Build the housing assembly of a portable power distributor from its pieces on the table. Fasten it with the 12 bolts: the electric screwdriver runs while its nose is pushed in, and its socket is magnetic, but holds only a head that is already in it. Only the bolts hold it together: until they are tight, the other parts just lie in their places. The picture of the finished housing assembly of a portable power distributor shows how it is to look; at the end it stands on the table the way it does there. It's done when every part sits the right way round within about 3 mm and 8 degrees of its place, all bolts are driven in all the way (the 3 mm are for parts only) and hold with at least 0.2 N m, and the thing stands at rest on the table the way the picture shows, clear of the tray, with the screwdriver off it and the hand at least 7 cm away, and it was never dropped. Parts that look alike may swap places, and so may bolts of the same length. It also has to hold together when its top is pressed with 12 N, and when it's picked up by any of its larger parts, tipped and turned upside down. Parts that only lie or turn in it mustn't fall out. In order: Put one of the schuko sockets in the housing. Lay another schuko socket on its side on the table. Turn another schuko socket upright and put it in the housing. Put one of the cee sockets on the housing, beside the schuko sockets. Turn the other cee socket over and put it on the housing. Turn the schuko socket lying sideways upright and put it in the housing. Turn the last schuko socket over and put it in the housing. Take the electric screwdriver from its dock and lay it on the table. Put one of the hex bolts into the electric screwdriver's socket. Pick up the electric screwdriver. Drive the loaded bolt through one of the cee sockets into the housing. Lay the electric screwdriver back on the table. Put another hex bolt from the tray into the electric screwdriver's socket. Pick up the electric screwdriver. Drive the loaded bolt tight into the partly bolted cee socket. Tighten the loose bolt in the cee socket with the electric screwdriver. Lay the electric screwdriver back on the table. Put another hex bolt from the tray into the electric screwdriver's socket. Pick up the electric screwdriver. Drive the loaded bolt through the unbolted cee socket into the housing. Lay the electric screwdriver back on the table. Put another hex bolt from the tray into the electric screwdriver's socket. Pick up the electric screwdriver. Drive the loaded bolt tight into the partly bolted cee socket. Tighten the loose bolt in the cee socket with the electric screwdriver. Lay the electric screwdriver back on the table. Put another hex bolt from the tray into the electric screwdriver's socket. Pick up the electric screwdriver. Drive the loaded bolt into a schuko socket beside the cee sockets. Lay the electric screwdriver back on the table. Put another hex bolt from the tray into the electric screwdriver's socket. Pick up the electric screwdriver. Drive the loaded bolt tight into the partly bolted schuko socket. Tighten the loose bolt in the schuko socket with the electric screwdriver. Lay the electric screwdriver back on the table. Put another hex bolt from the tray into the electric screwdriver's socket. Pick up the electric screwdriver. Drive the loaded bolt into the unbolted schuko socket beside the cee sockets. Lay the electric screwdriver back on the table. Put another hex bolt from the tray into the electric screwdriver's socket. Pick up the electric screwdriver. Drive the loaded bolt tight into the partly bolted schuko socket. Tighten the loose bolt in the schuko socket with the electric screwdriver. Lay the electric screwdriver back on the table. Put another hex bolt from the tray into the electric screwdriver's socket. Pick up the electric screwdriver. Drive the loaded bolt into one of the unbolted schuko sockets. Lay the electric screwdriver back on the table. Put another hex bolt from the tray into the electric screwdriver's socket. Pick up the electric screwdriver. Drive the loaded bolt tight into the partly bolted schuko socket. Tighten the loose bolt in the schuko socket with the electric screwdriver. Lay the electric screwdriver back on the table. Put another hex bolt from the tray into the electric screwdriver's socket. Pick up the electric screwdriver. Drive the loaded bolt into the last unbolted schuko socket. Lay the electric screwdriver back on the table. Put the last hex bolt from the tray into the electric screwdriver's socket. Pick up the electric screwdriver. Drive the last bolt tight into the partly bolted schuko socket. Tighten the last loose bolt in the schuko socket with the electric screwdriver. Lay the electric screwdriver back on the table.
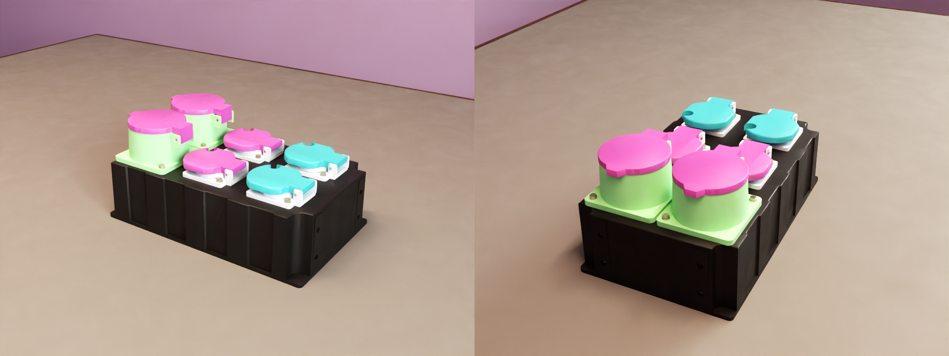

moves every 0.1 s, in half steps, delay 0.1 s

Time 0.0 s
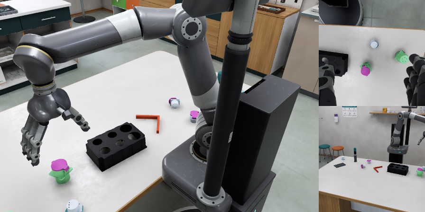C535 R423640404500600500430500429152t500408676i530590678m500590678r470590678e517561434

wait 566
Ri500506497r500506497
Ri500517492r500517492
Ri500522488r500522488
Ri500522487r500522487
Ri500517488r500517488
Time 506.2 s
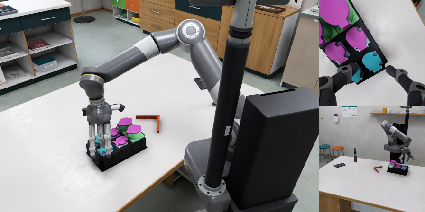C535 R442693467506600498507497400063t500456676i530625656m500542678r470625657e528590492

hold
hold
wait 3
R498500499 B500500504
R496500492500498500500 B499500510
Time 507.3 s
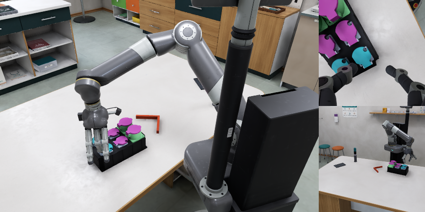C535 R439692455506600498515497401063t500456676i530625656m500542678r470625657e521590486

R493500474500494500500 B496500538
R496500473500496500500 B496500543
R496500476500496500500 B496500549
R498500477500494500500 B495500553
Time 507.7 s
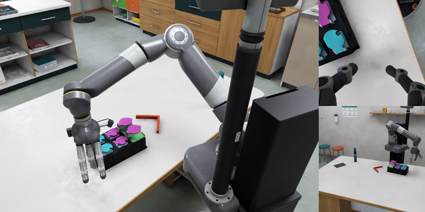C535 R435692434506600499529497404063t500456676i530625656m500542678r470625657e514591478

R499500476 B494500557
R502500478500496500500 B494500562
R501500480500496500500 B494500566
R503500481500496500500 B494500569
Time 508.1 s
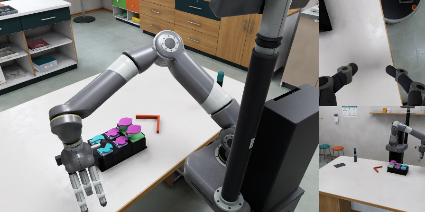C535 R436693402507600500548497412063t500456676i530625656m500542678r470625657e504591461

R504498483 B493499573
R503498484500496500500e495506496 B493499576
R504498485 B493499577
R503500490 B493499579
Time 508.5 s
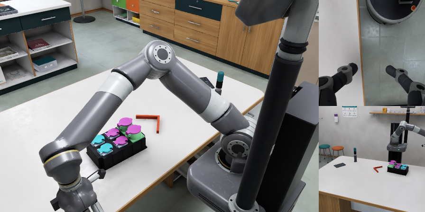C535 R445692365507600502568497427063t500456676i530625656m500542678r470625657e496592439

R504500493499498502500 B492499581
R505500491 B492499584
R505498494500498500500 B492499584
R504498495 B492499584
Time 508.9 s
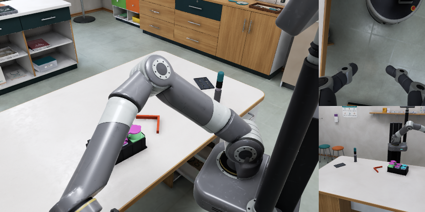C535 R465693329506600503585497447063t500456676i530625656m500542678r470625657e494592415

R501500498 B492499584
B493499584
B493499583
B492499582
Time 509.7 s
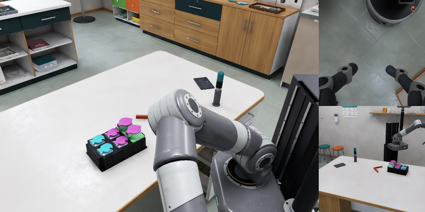C535 R527692280503600506600497496063t500456676i530625656m500542678r470625657e510592369

R489500507500502500500 B494499571
R486500507 B494499567
R485500506500504500500 B494499563
R486498504500504500500 B495499559
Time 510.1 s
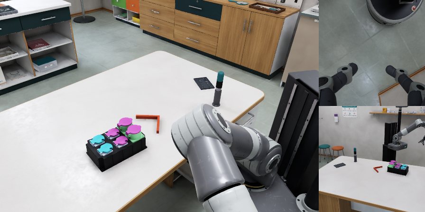C535 R560693270502600506598497518063t500456676i530625656m500542678r470625657e526592351

R483498504500504500500 B496499555
R481500505500504500500 B496499551
R481500505500504500500 B496499546
R479500503500504500500 B496499540
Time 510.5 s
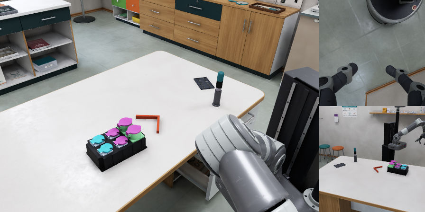C535 R579692267501600506595497530063t500456676i530625656m500542678r470625657e534591345

R476500504500504500500 B497499535
R476500504500504500500 B497499529
R475500502500506500500 B498499524
R475500502500506500500 B499499518
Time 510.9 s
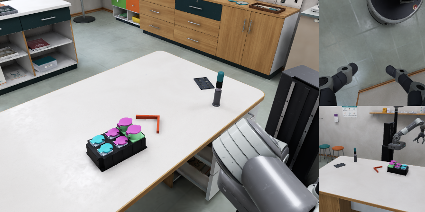C535 R592693267500600506593498538062t500456676i530625656m500542678r470625657e542590341

R473500501500504500500 B499499513
R473500501500504500500e482504509 B499499507
R476498501500506500500 B498499502
R479500500 B493499502
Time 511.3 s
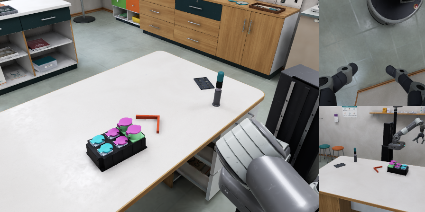C535 R592693268500600506593498538062t500456676i530625656m500542678r470625657e542591342

R489500501500502500500 B485499503
B477499503
R502498501 B469500501
R497500500 B462500502
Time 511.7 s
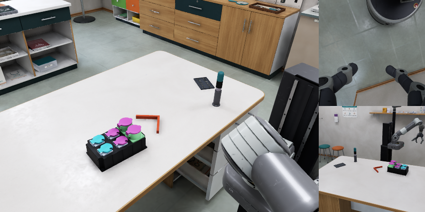C535 R598693271500600506592497538063t500456676i530625656m500542678r470625657e547591345

R502498501 B455500505
R510498501 B449500507
R511500499500498500500 B443500509
R510500501 B439500512
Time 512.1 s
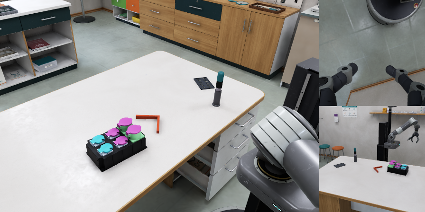C535 R622693284500600507591497541063t500456676i530625656m500542678r470625657e572591357

R510500501 B436500513
R510498501500498500500 B433500514
R507500501 B430500516
R507500501 B430500517
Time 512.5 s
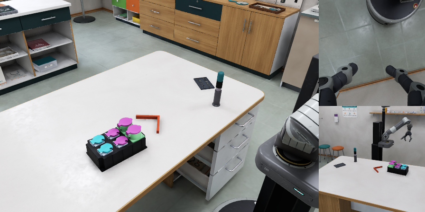C535 R650693299500600507589497546063t500456676i530625656m500542678r470625657e592591367

R507500501 B430500518
B431500518
R504500501500498500500 B433500518
B436500518
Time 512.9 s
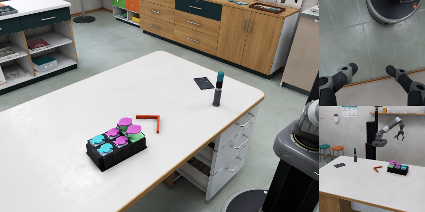C535 R686693322499600507586497552063t500456676i530625656m500542678r470625657e627591389

B440500518
R497500500 B445500517
R494498500 B450500515
R490500499498502499500 B456500513
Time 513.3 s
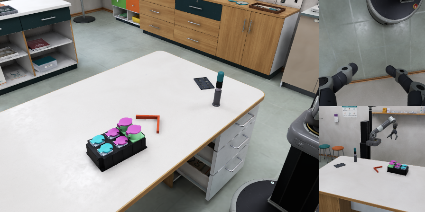C535 R709693339499600507583497556063t500456676i530625656m500542678r470625657e644591400

R490500499 B463500511
R490500499500502500500 B471500509
R490500497 B478500507
R487500497501502498500 B486500504
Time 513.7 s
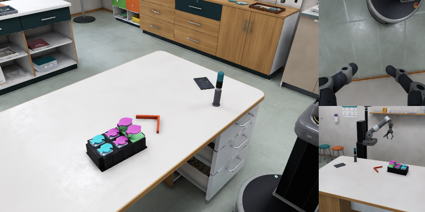C535 R724693351499600506582498558062t500456676i530625656m500542678r470625657e657591412

R487500497
R485500496500502500500 B500500497
R483500496500504500500 B501500491
R478500498500506500500 B502500483
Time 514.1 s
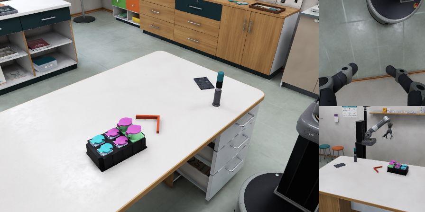C535 R724693353499600506582497557062t500456676i530625656m500542678r470625657e659590415

R471498497500506500500 B503500477
R468500494500506500500 B503500470
R471500497500506500500 B504500464
R472498500500506500500 B505500458
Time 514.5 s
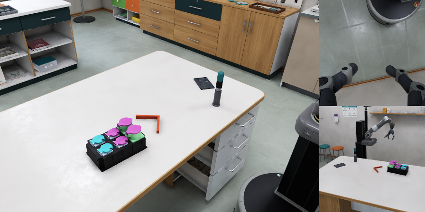C535 R708693351500600506588497547062t500456676i530625656m500542678r470625657e651590419

R469500500500506500500 B505500452
R470500501500506500500 B506500446
R473500504 B507500441
R476500504500504500500 B507500436
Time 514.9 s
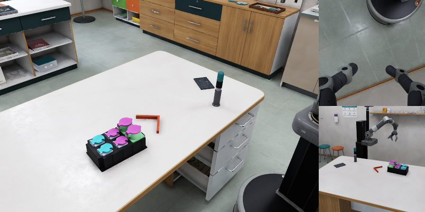C535 R680692350501600506595498530062t500456676i530625656m500542678r470625657e636589428

R478500505500506500500 B507500432
R479500506 B508500428
R482500506500504500500 B508500424
R482500506 B509499422
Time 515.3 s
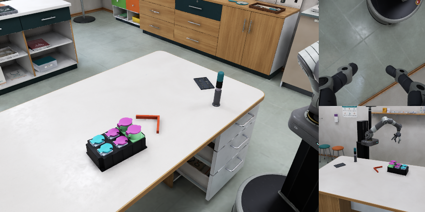C535 R638693358502600506600497503062t500456676i530625656m500542678r470625657e616588446

R486498507500502500500 B509499420
R489500507500502500500 B509499418
R493500505500502500500e492504506 B509499417
R495500503500502500500 B510499416
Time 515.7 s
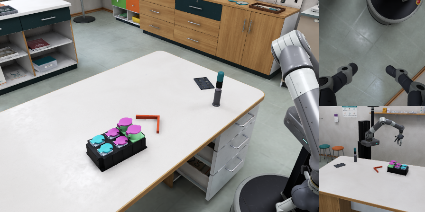C535 R606693373504600505598497480062t500456676i530625656m500542678r470625657e606588462

R495500503 B509499416
B509499416
R503498500 B509499418
R504500498 B509499420
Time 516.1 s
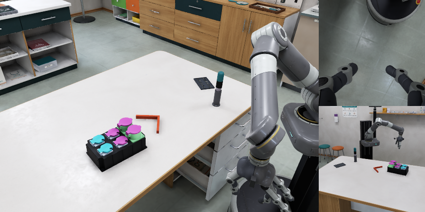C535 R574693399505600504589497455062t500456676i530625656m500542678r470625657e597589484

R505500494500498500500 B509499423
R506498492 B508499425
R506500490500498500500 B508499428
R507500488500498500500 B508499432
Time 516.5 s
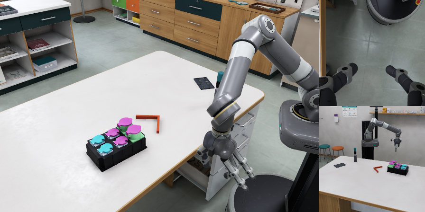C535 R550693431506600503575497434062t500456676i530625656m500542678r470625657e594589510

R507500485500496500500 B507500438
R507500482500496500500 B506500442
R508498481500496500500 B506500447
R505498481500496500500 B505500452
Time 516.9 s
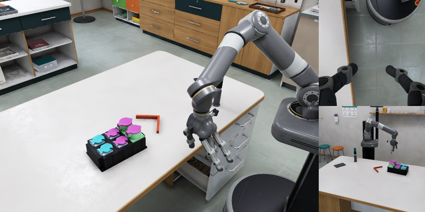C535 R541693452507600502564497424062t500456676i530625656m500542678r470625657e595589522

R505500478499496502500 B504500458
R508500475499494502500 B504500464
R508500475500494500500 B504500470
R506500474500494500500 B503500477
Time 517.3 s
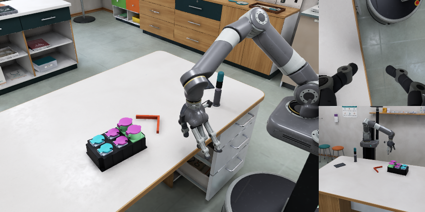C535 R536693466506600500557497418062t500456676i530625656m500542678r470625657e597589531

R506500471502494501500 B501500484
R506498468502494501500 B501500491
R506498468500494500500
R503500474500494500500
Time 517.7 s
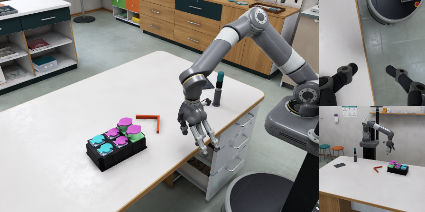C535 R535692467506600501557497418062t500456676i530625656m500542678r470625657e596590532

R504500480
R503500487500498500500
hold
hold
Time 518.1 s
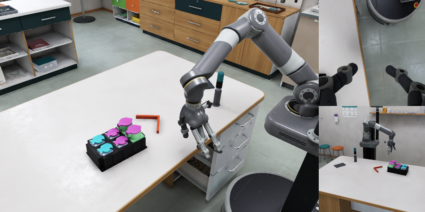C535 R536693464506600501559497419062t500456676i530625656m500542678r470625657e595590530

hold
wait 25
Rt500499500i500499501m500501500r500499501
Rt500490503i500494506m500510503r500493506
Rt500473504i500482513m500521503r500482513
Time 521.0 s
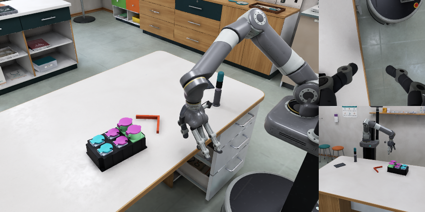C535 R536693464506600501559497419067t500454677i530624658m500544679r470623658e595590530

Rt500463502i500473518m500538501r500477516
Rt500462498i500473516m500537498r500475515
Rt500475496i500482509m500523497r500481510
Rt500487496m500512497r500488505
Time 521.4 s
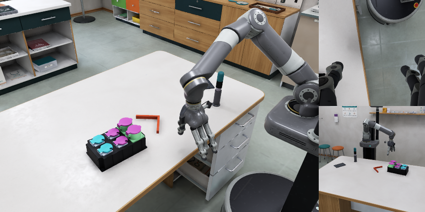C535 R536693464506600501559497419143t500417680i530597676m500583680r470599675e595590530

Rt500493497
Rt500496498m500504499
hold
hold
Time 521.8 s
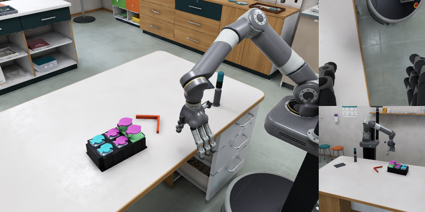C535 R536693464506600501559497419152t500408676i530591678m500591678r470590678e595590530

hold
Re507486485
Re517470467
Re521466460
Re519468459
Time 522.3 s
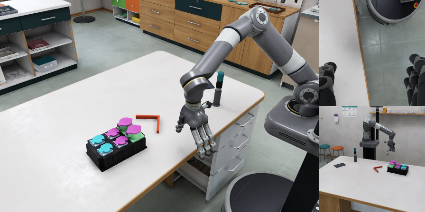C535 R536693464506600501559497419152t500408676i530591678m500591678r470590678e597587527

Re519470459
Re519474459
Re519478459
Re518480460
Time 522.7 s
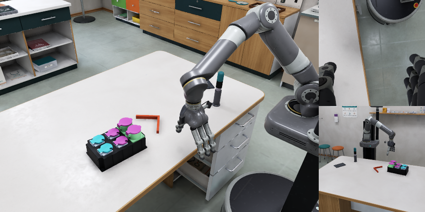C535 R536693464506600501559497419152t500408676i530591678m500591678r470590678e601581518

Re515480460
Re515482460
Re515486460
Re515488460
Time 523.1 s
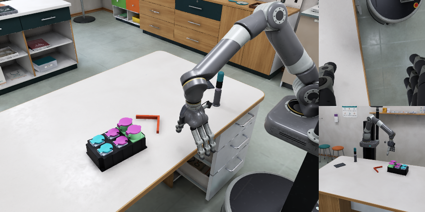C535 R536693464506600501559497419152t500408676i530591678m500591678r470590678e605576509

Re514490462
Re512492463
hold
Re505498488
